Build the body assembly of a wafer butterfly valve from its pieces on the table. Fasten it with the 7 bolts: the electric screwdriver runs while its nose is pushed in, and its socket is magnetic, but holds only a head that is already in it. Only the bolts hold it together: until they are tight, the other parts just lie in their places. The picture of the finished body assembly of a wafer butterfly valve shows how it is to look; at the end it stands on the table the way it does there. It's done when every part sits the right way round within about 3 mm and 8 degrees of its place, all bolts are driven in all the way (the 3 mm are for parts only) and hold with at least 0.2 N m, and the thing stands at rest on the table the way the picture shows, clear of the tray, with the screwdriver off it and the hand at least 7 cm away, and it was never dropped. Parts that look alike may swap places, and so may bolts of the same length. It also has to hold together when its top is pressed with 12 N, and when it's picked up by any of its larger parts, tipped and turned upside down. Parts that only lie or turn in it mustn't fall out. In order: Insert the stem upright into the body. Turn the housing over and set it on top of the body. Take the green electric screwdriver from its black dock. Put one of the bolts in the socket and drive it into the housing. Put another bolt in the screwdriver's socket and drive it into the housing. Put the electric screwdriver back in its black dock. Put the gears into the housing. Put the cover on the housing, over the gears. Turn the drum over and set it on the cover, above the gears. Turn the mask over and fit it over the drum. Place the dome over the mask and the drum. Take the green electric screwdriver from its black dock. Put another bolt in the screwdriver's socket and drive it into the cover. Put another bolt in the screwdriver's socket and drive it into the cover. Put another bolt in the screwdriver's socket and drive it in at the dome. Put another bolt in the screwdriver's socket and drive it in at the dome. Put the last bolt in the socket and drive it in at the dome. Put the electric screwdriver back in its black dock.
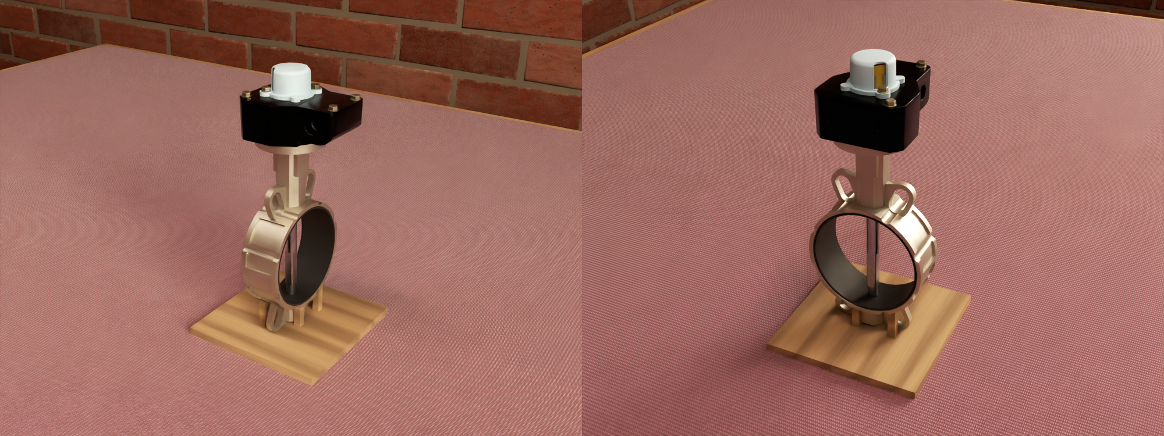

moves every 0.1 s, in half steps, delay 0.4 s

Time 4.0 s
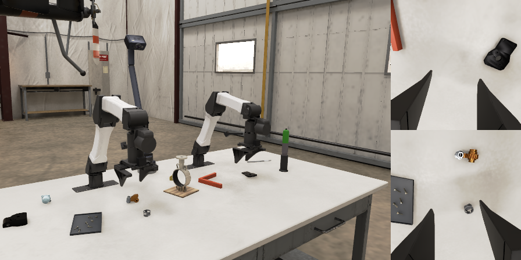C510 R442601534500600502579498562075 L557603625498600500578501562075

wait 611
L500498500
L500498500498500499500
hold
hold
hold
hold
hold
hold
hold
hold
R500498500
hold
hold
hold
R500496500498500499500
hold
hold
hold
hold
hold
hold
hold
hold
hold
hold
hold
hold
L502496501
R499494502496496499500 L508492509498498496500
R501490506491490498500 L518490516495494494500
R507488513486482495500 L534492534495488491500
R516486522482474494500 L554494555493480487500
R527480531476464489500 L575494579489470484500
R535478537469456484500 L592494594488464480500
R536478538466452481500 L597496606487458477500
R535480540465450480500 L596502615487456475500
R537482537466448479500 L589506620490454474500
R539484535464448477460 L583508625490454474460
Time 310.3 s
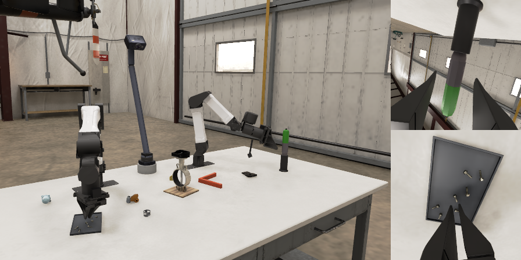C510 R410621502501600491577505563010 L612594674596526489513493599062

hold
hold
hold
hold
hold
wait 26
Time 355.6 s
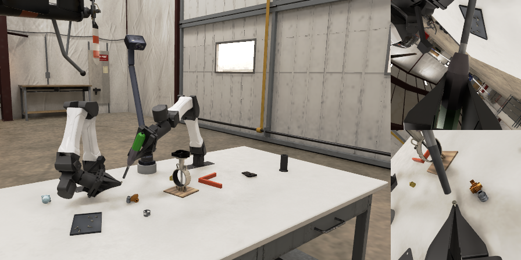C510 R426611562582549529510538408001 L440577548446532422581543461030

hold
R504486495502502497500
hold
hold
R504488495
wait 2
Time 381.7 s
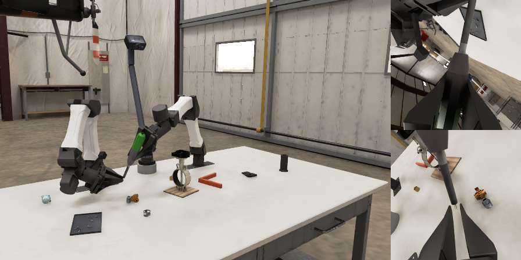C510 R428607562583548528510537408014 L440577548446533423581544462030

hold
hold
hold
hold
hold
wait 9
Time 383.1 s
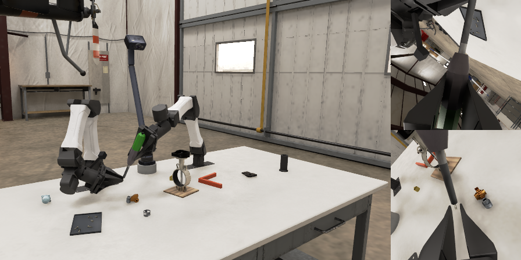C510 R428607562583548528510537408014 L440577548446533423581544462030

hold
hold
hold
L495392491471502511500
hold
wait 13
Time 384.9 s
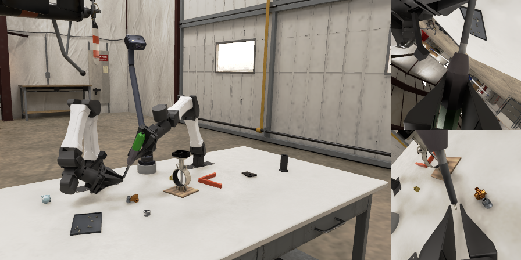C510 R428607562583548528510537408014 L440577548446533423581544462030

hold
hold
hold
hold
hold
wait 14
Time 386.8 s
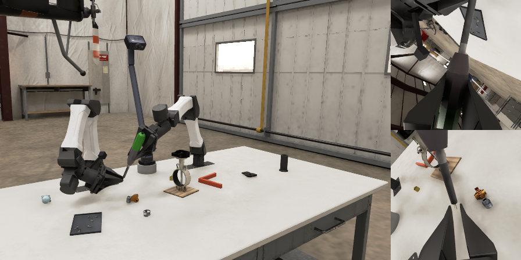C510 R428607562583548528510537408014 L440577548446533423581544462030

hold
hold
hold
hold
hold
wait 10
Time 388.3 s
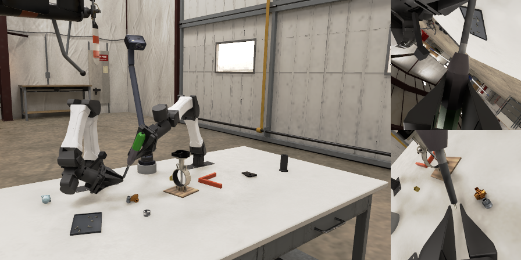C510 R428607562583548528510537408014 L440577548446533423581544462030

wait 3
L497392490
R494498498500500500500 L508384499470500509500
R490498497502498501500 L524370506468500505500
R481492495499496502500 L543354510466498501500
R472486494497494500500 L568336517461494498500
R469480488490488500500 L592314528458492492500
R473476486483482499500 L612300539454490487500
R488472486474476495500 L619298552452490483500
R505470484466470491500 L621308563453490479500
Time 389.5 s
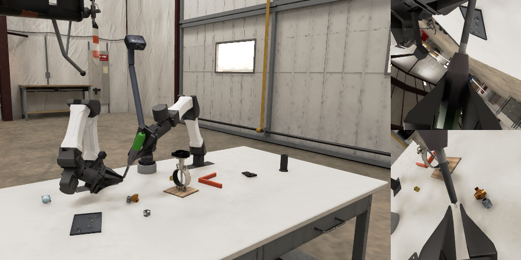C510 R427607562584548528509537408014 L441576548446533422582543462030

R516474482460466489500 L619326575457490474500
R525480481456462488500 L616348585459490471500
R529484482453460489500 L617364591463490469500
R531484483453460486526 L619380598465490467500
R532482485451460485500 L617396606466488466500
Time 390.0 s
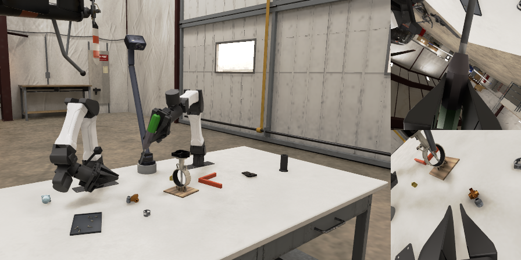C510 R424603558582550527516527405014 L457558553453528416587532462030

R534480486452460483500 L612412613464488465500
R535480487454460482500 L599430607461488465500
R538480487454460482500 L583444592459490468500
R539482489455462480500 L562462566462492473500
R540482491456462478500 L546472538465494480500
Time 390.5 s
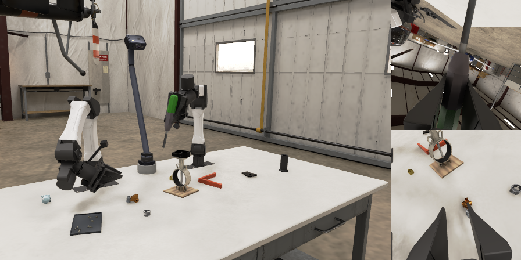C510 R429600555578553533537502407040 L477544567462526411593513464030

R542482492457462477500 L531466512465496486500
R543484490456462476500 L521454499
R546482490456460476500
R547482491455460473500
R549480492455460473500
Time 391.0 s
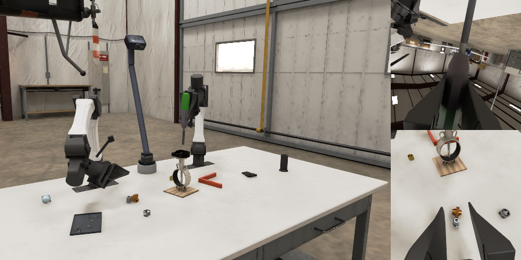C510 R435597554574556537557477421040 L490546584471526408595497469030

R552478495456460471500 L508410493
R552478498459460471500
R551478499459460471500
R553478501461460469500
R553480503461460469500
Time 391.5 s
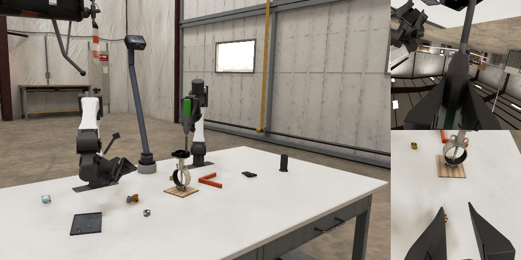C510 R442594554571558540569454444040 L492551585472527408595494469030

R554482506461460469500
R555482507462460468500
R555482507462460468500
R555482507463460466500
R557480511463458466500
